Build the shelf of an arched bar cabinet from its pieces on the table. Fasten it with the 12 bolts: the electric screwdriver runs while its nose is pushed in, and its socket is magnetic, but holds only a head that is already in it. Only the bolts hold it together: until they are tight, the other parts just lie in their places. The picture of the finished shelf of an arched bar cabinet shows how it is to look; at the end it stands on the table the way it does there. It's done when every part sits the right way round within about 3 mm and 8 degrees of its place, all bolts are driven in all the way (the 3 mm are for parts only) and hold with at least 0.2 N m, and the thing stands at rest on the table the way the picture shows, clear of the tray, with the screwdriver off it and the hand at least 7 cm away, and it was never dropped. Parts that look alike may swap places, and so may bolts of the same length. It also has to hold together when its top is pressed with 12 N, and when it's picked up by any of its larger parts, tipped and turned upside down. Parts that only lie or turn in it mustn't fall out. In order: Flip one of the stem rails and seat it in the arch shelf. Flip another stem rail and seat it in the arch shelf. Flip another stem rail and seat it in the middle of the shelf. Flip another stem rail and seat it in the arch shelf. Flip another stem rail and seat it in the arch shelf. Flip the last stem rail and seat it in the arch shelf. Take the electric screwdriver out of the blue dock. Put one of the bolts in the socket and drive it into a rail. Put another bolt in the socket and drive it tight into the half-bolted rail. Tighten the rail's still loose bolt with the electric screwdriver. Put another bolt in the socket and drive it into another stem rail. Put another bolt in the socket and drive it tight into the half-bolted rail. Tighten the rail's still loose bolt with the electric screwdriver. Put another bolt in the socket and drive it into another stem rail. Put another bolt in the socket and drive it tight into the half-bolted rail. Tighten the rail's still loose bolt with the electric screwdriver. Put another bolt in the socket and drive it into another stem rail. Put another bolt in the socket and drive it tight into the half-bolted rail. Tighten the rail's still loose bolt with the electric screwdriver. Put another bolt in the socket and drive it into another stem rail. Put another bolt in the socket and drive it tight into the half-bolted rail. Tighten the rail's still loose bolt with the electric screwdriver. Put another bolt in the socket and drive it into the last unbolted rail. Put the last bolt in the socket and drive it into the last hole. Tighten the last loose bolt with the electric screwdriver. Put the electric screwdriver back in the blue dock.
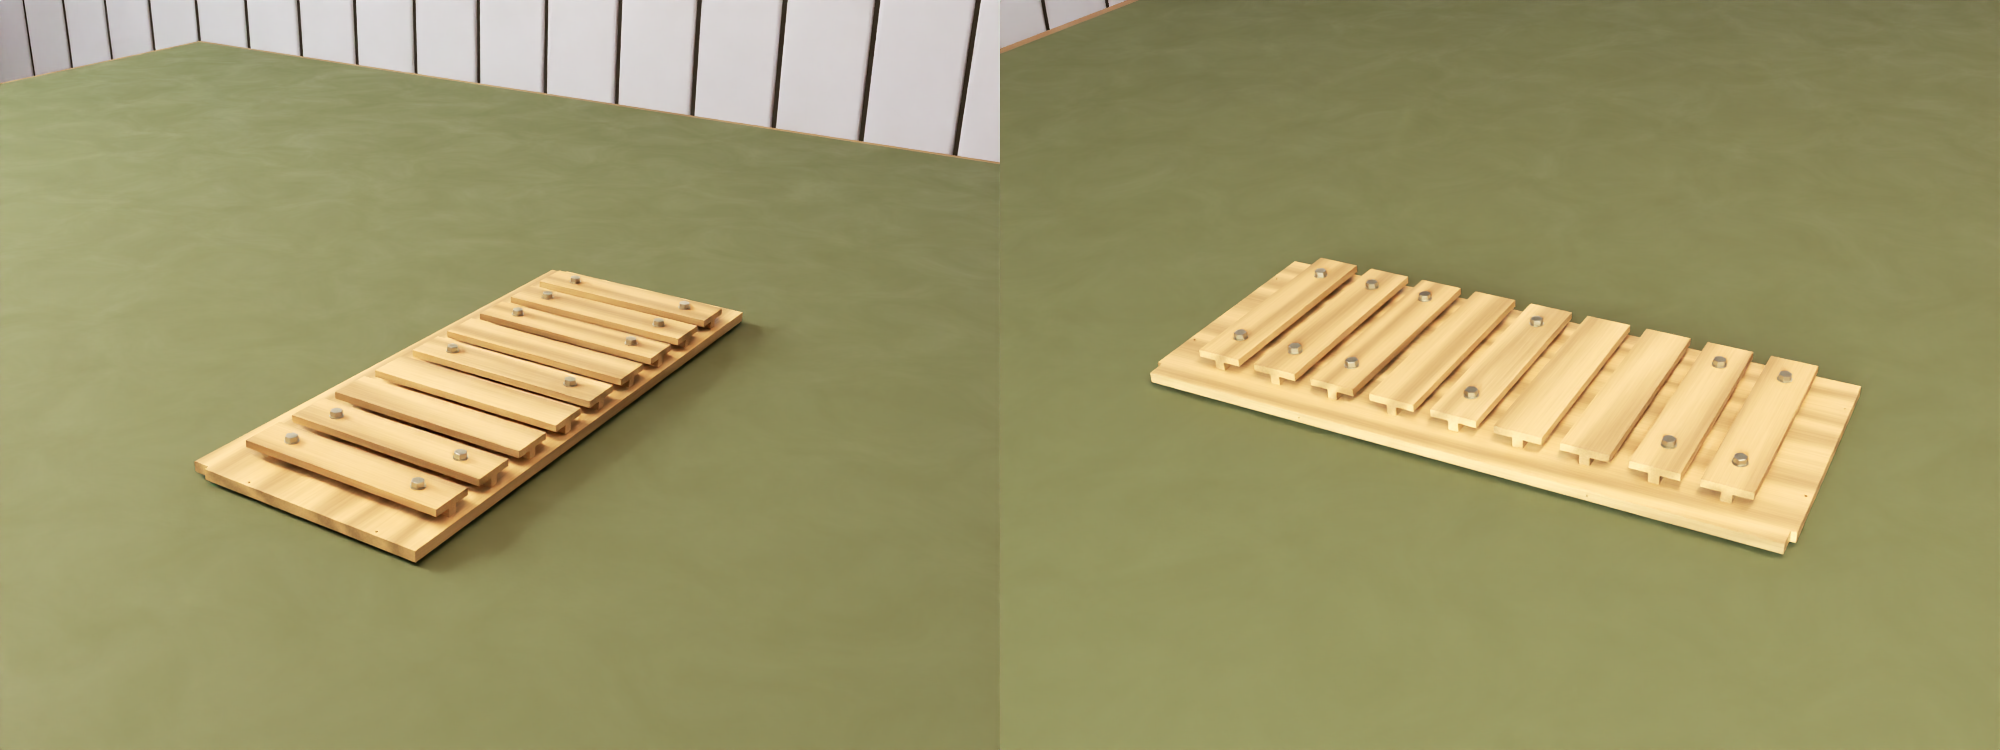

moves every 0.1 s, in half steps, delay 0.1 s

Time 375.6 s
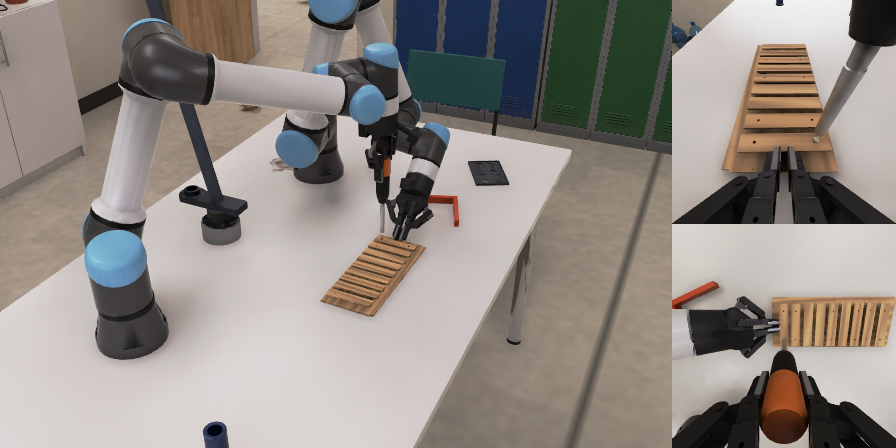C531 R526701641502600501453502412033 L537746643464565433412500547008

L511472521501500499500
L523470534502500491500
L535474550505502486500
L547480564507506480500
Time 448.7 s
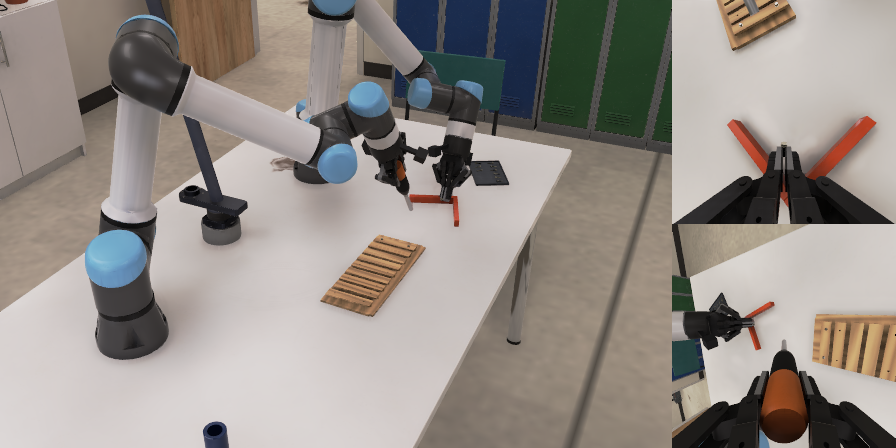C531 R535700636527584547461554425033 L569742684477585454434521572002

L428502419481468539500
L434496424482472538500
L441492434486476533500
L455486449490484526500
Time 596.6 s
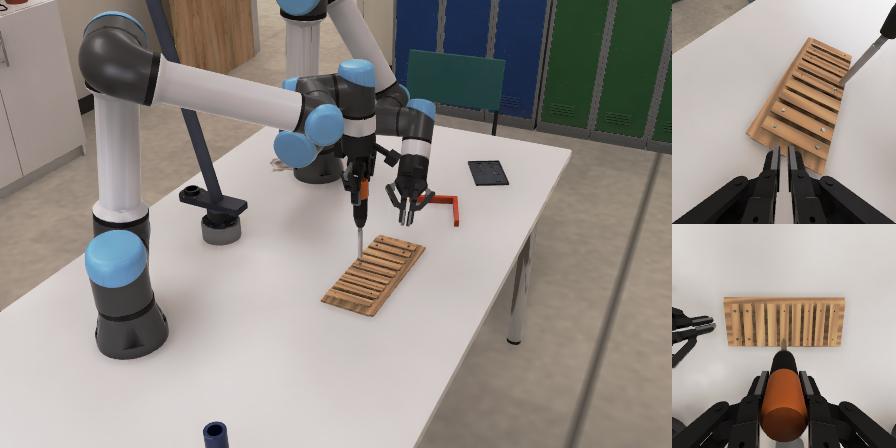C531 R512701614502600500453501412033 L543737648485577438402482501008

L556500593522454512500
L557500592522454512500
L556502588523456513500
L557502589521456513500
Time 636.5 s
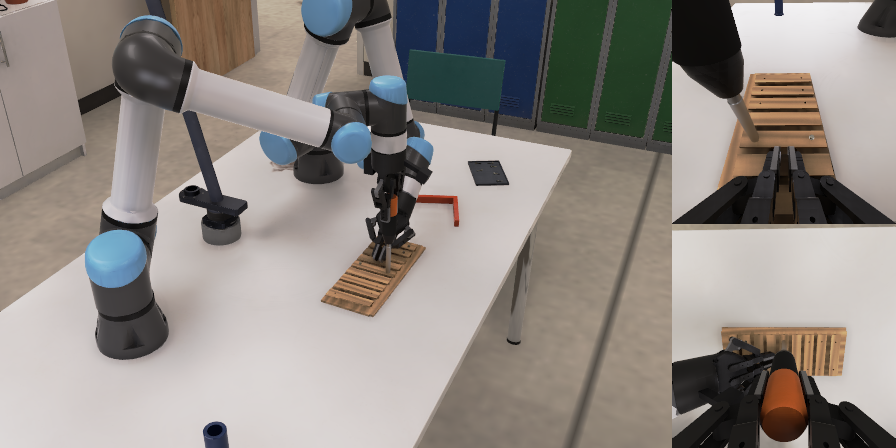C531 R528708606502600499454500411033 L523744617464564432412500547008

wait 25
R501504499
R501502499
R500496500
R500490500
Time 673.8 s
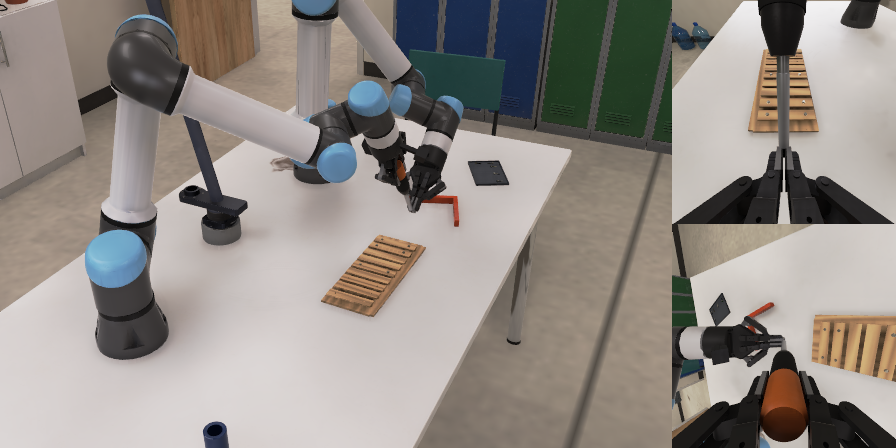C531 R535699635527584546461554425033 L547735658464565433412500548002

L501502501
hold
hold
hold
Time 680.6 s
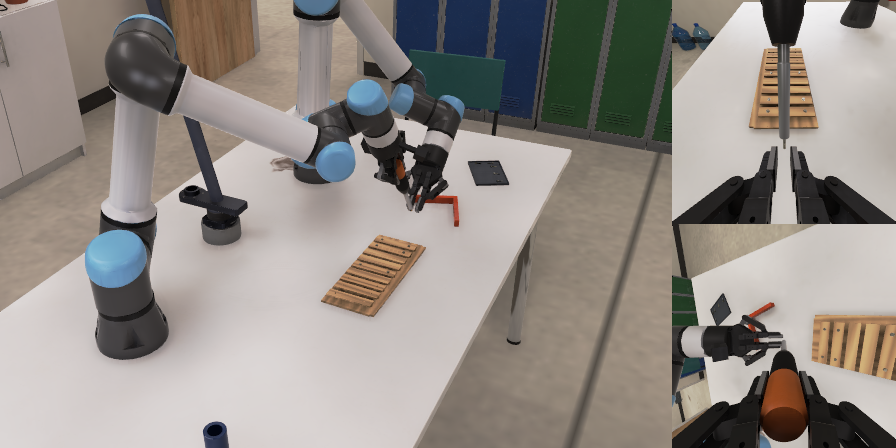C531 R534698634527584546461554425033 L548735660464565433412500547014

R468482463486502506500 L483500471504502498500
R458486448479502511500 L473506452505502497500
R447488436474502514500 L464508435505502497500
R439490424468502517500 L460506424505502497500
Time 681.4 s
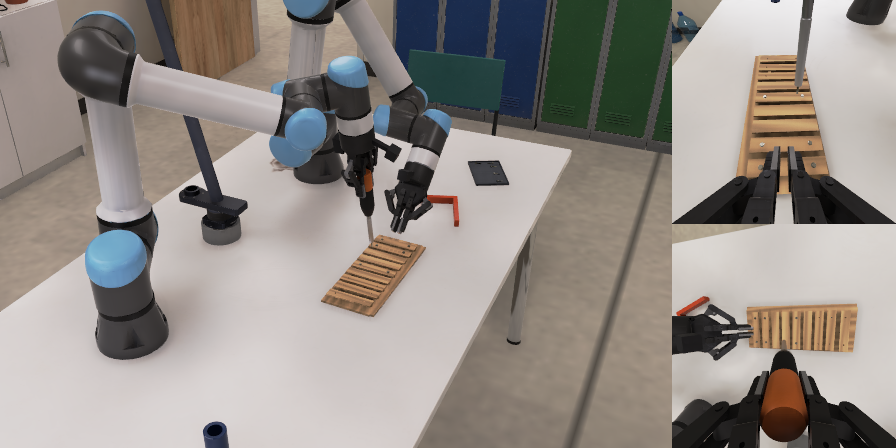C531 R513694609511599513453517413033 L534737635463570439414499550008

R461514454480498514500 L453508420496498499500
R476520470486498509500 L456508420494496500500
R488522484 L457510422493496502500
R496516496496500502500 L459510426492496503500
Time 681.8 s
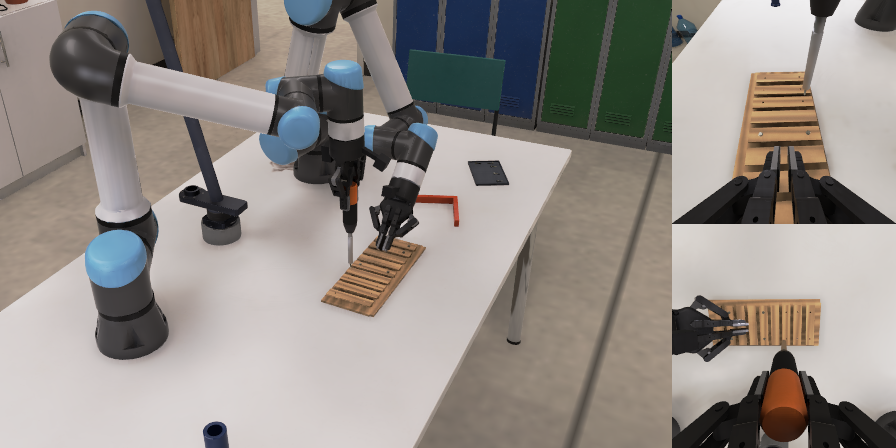C531 R505698600503600500453501412033 L525738617464569437413500549008

R500510500 L464514435493496505500
L473516449493496505500
L483518468
L491522484496498502500
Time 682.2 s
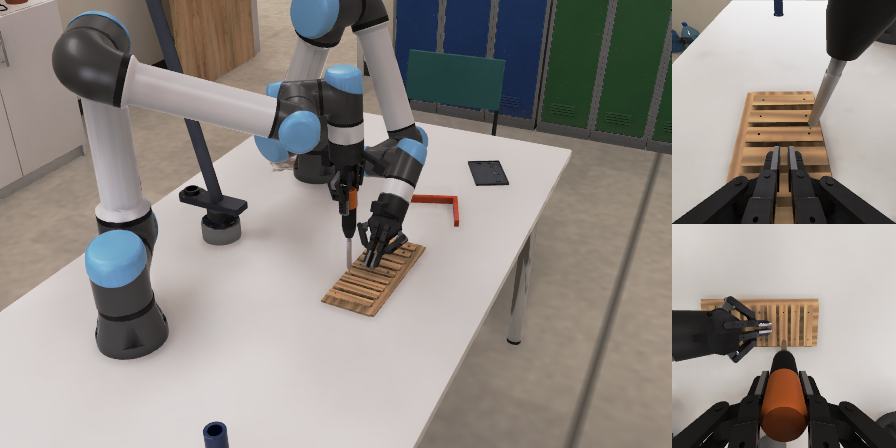C531 R505700600502600499453500412033 L517741605464566434412499548008

L495520493
L497514497
L499510499
L499512499
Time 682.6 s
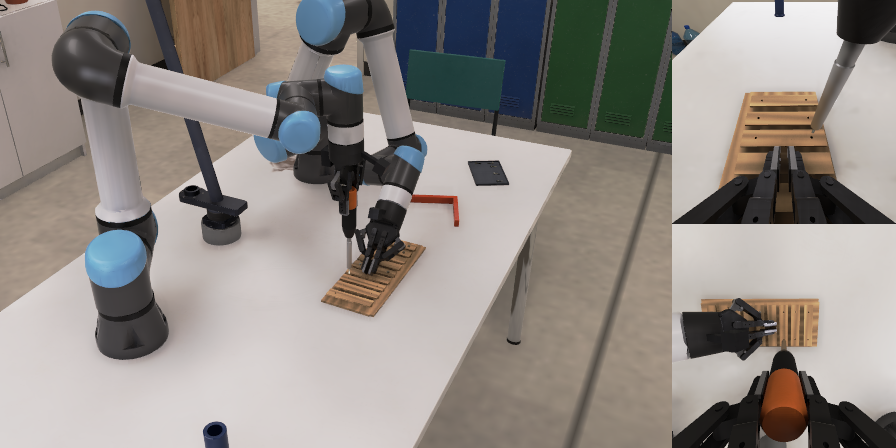C531 R505700600502600499453500412033 L517744603464565433412500547008

hold
hold
hold
hold
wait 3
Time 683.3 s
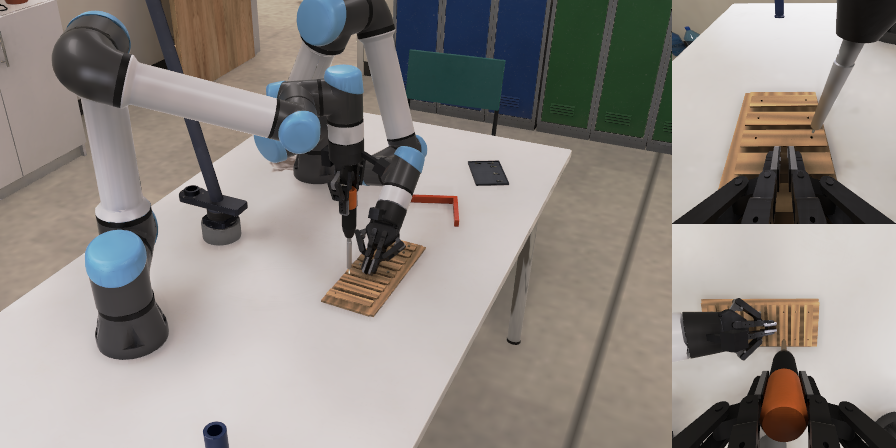C531 R505700600502600499453500412033 L517744603464564433412500547008

hold
hold
hold
hold
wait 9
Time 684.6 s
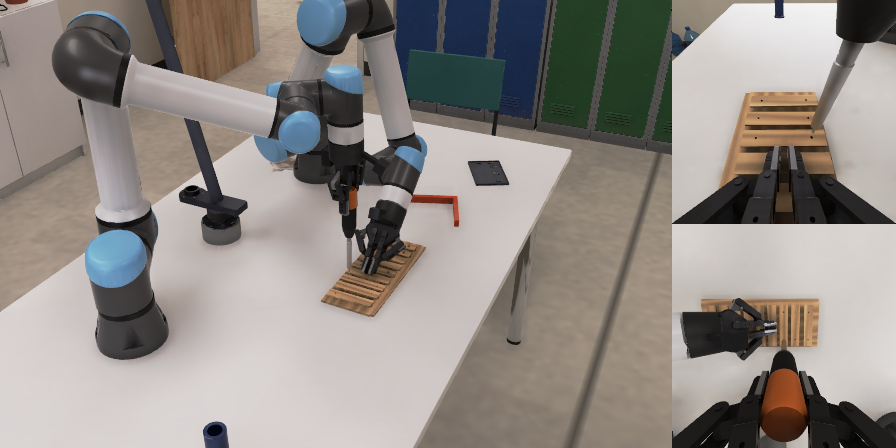C531 R505700600502600499453500412033 L517744603464564432412500547008

hold
hold
hold
hold
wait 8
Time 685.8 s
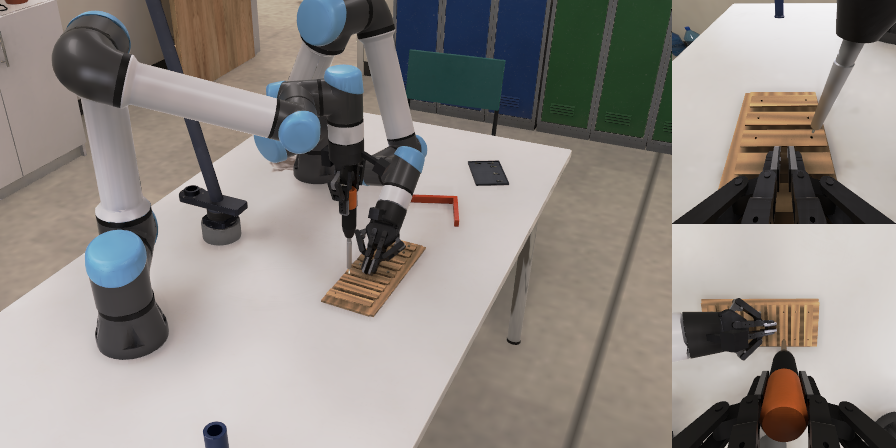C531 R505700600502600499453500412033 L517744603464564432412500547008

hold
hold
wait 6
R500500500
R500504500
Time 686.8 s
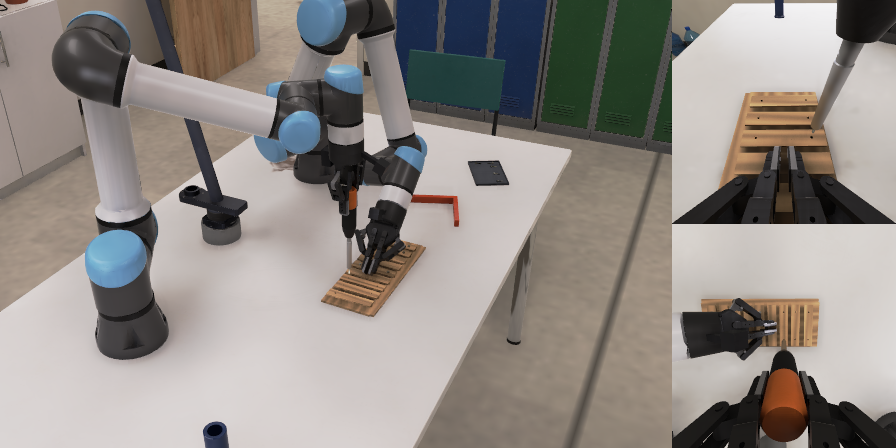C531 R505700600502600499453500412033 L517744603464564432412500547008

R499508501
R499510501
R500510500
R500510500
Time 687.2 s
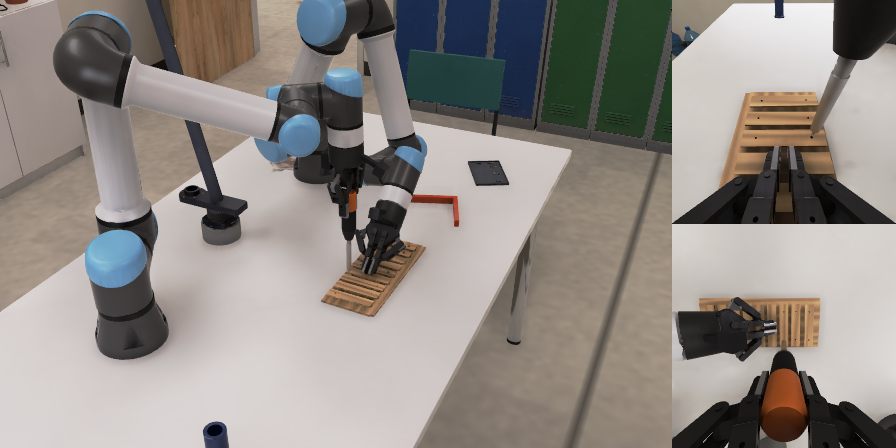C531 R505702600502600499453500412033 L517744603464564432412500547008

R499508501
R500506503
R501504501
R501502499
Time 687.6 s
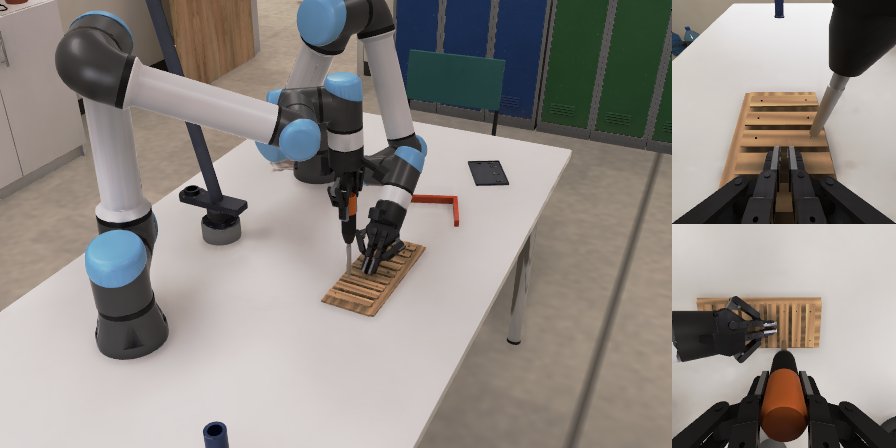C531 R505704601502600499453500412033 L517744603464564432412500547008

hold
hold
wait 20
R499500499
hold
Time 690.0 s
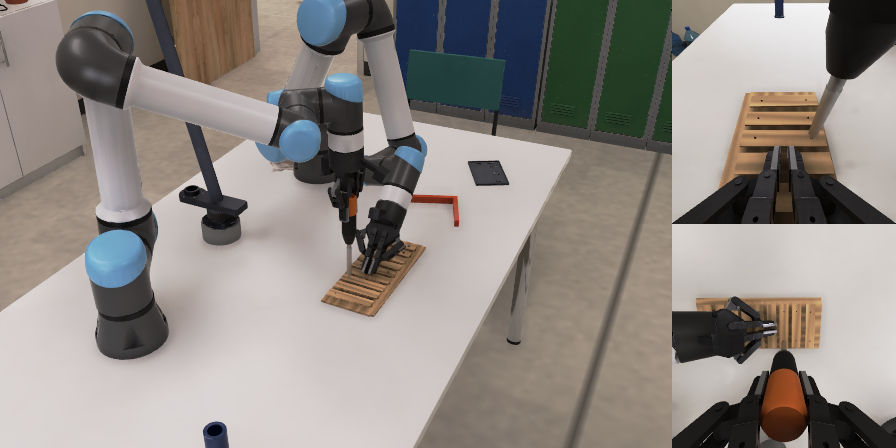C531 R505704600502600499453500412033 L517744603464564432412500547008

R500502500
hold
R500502500
hold
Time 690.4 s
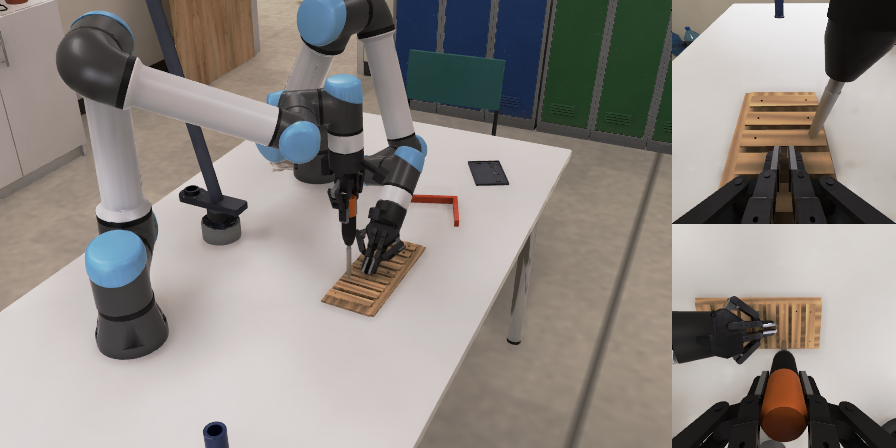C531 R505705600502600499453500412033 L517744603464564432412500547008

R499500499
R499502499
R500502500
R501502501
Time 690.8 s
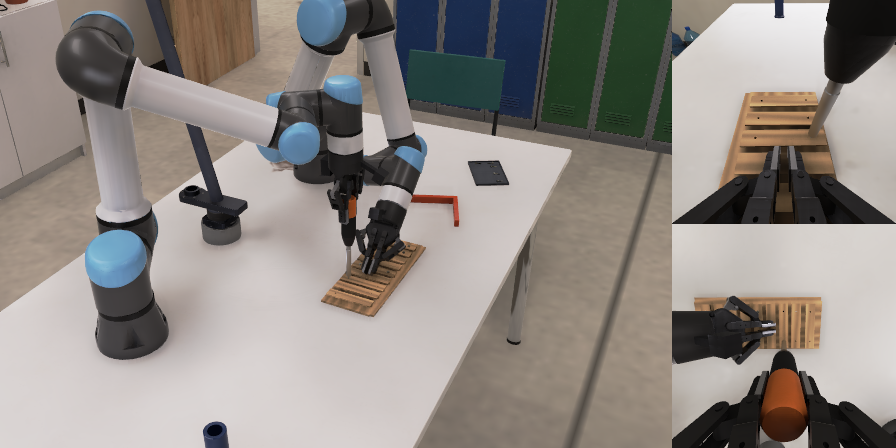C531 R505705600502600499453500412033 L517744603464564432412500547008

R499504501
R495504503
R494504500
R498502496
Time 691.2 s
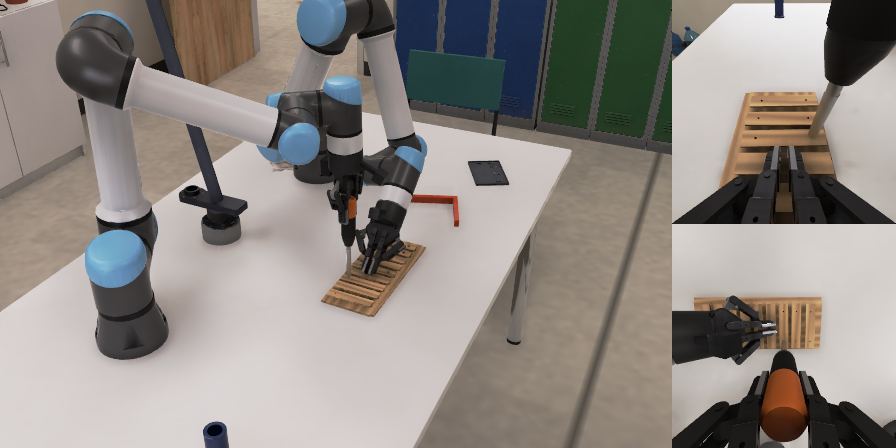C531 R504706600503600499453500412033 L517744603464564432412500547008

R501502496
R504502496
R506504500
R506504503
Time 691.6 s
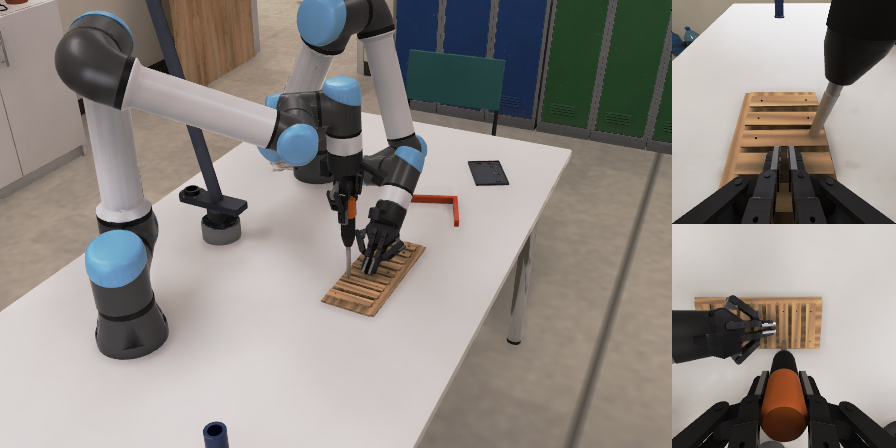C531 R504705600502600500453501412033 L517744603464564432412500547008

R502502504
R499502504
hold
R497504503
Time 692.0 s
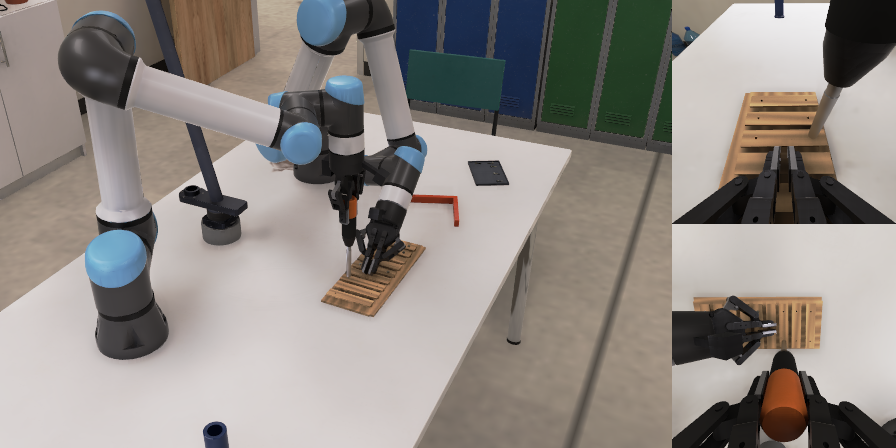C531 R505705601502600499453500412033 L517744603464564432412500547008

R497502500
R497502497
R498502496
R501502496
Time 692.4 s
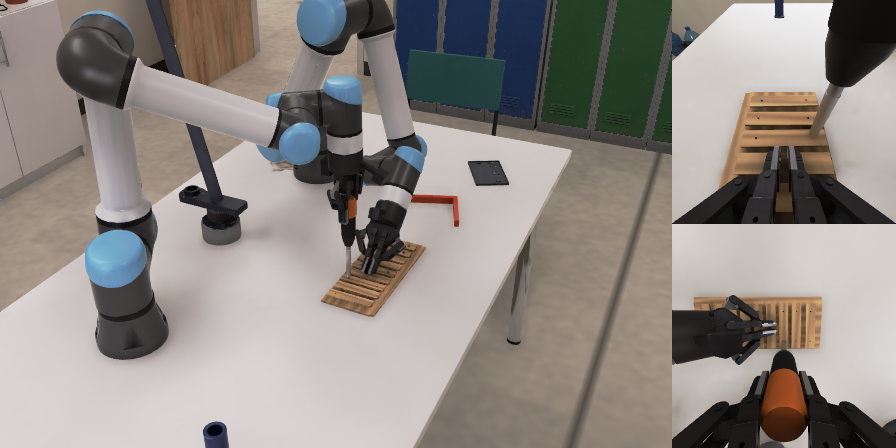C531 R504706600502600499453500412033 L517744603464564432412500547008

R501502499
R501502501
R501504501
hold
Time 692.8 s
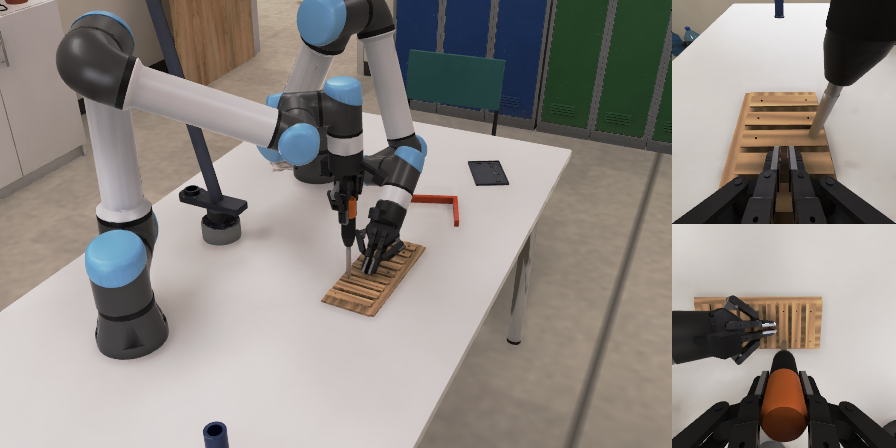C531 R505705600502600499453500412033 L517744603464564432412500547008

R500504500
R499506501
hold
R500506500
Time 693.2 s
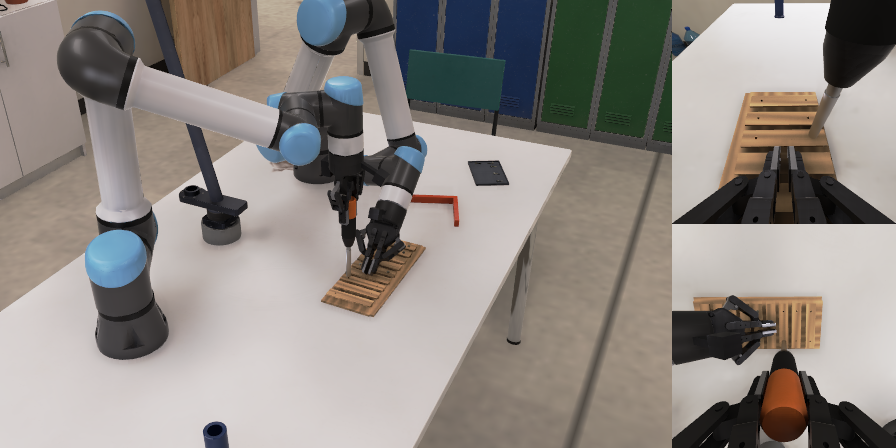C531 R505706600502600499453500412033 L517744603464564432412500547008

R500506500
hold
R500508500
R500508500
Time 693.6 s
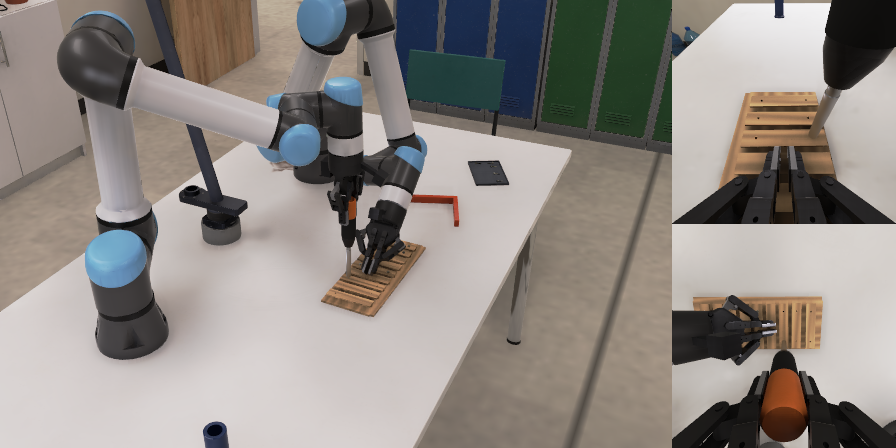C531 R505706600502600499453500412033 L517744603464564432412500547008

hold
hold
hold
hold
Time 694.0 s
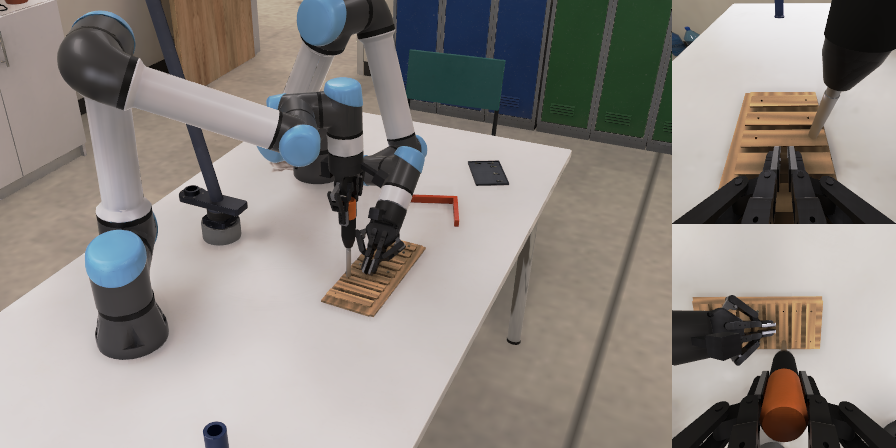C531 R505706600502600499453500412033 L517744603464564432412500547008

hold
hold
hold
hold
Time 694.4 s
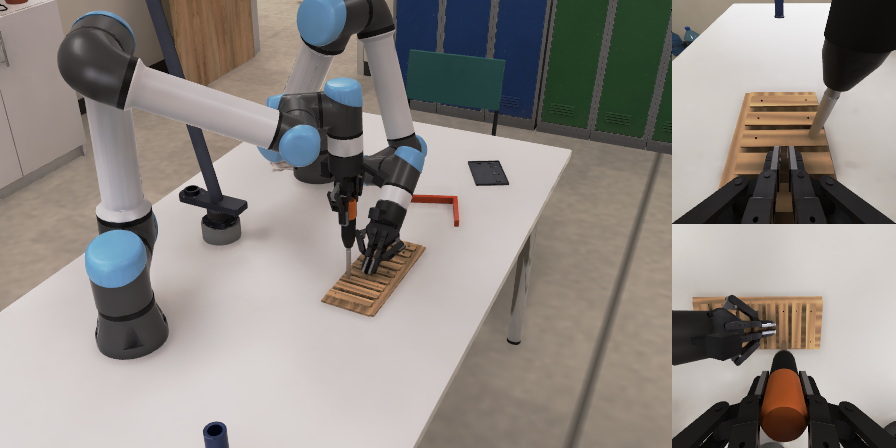C531 R505706600502600499453500412033 L517744603464564432412500547008

hold
hold
hold
hold
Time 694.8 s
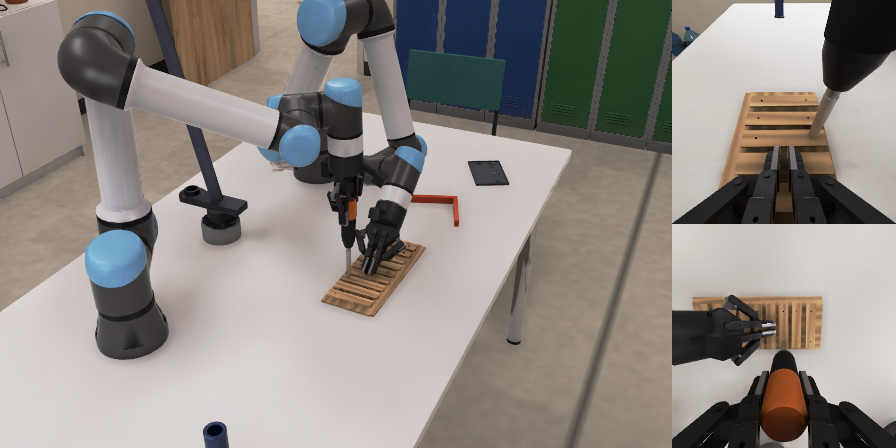C531 R505706600502600499453500412033 L517744603464564432412500547008

hold
hold
hold
hold
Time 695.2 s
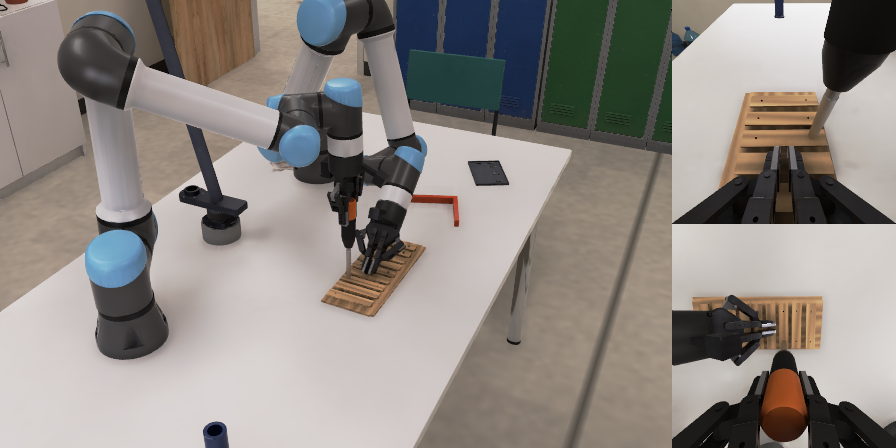C531 R505707600502600499453500412033 L517744603464564432412500547008

hold
hold
hold
hold
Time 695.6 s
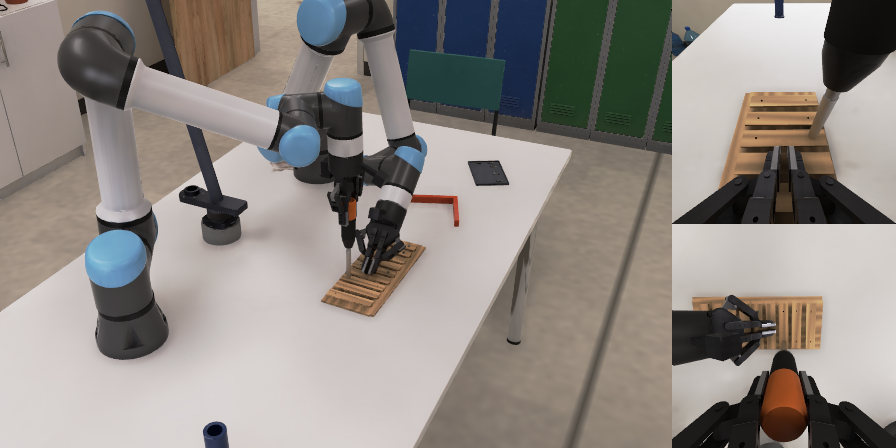C531 R505707600502600499453500412033 L517744603464564432412500547008

hold
hold
hold
hold
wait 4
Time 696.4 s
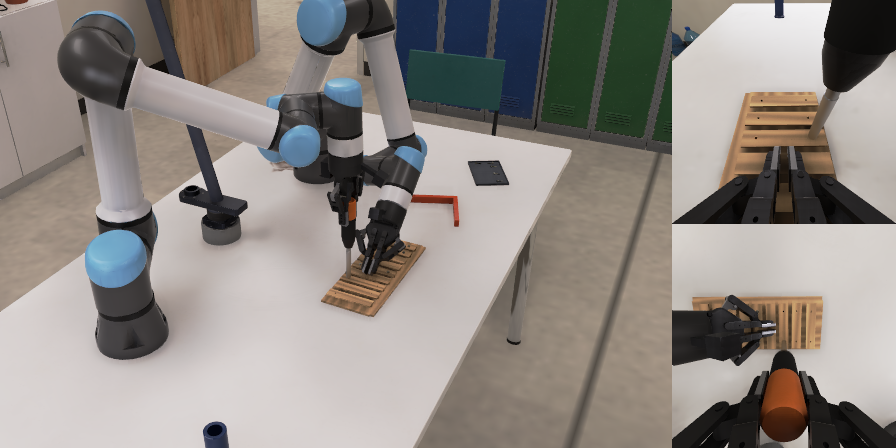C531 R505707600502600499453500412033 L517744603464564432412500547008

hold
hold
hold
hold
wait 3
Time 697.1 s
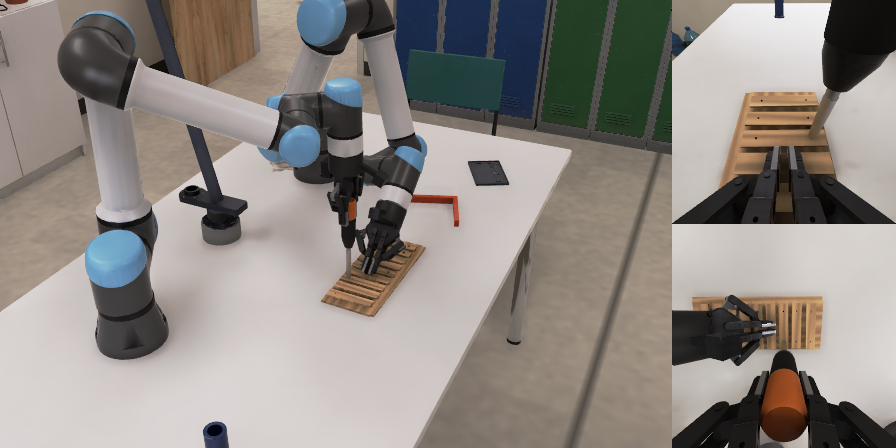C531 R505707600502600499453500412033 L517744603464564432412500547008

hold
hold
hold
hold
hold
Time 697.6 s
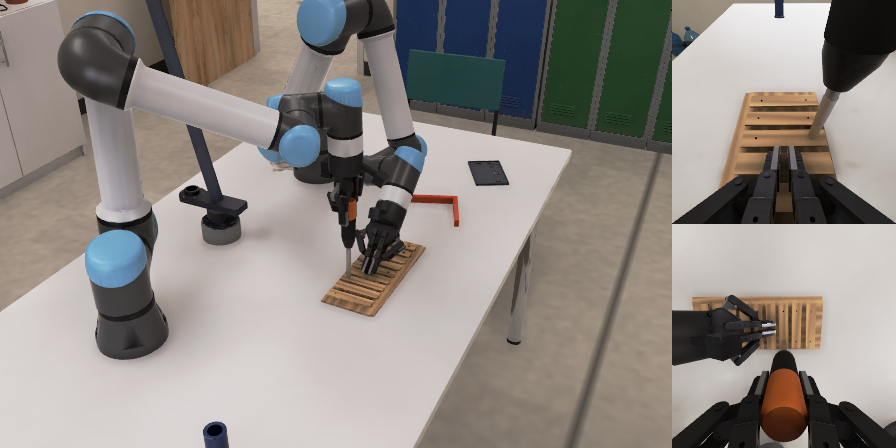C531 R505707600502600499453500412033 L517744603464564432412500547008

hold
hold
hold
hold
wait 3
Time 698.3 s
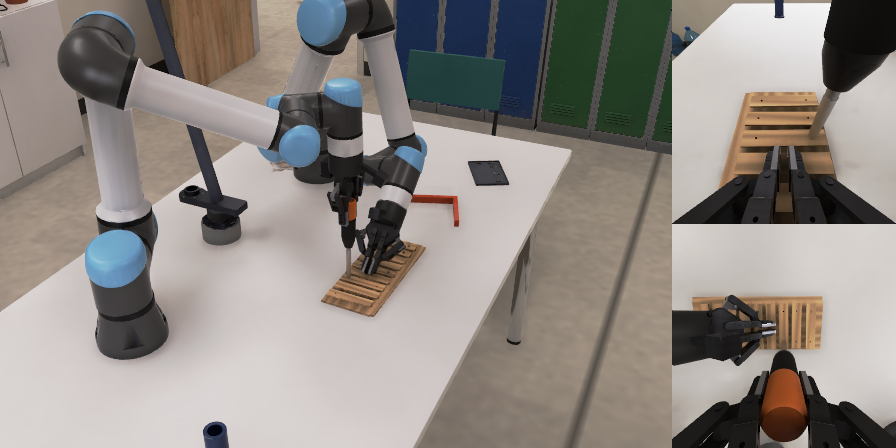C531 R505707600502600499453500412033 L517744603464564432412500547008

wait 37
R500500500
R500494500
R500486500
R500478500
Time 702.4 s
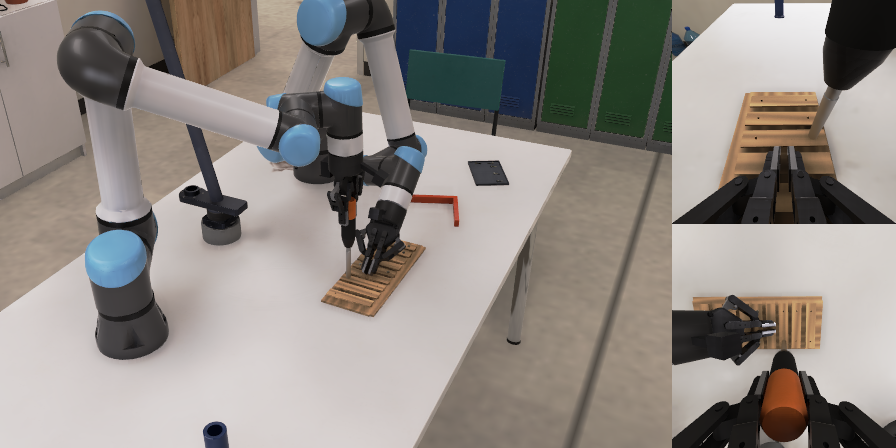C531 R504706600502600499453500412033 L517744603464564432412500547008

R500472500
R500476500
hold
L499508499
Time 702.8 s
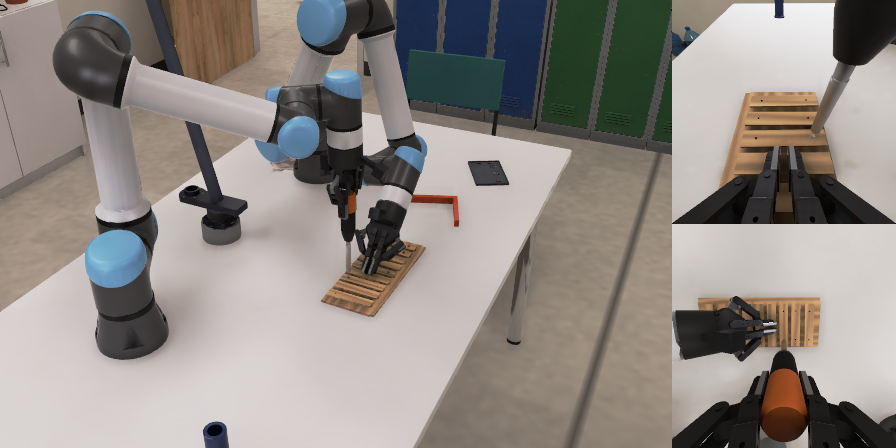C531 R504702600502600499453500412033 L517744603464564432412500547008

L499500501
R500498500 L502492507
L512478519500500497500
L523468531501500493500
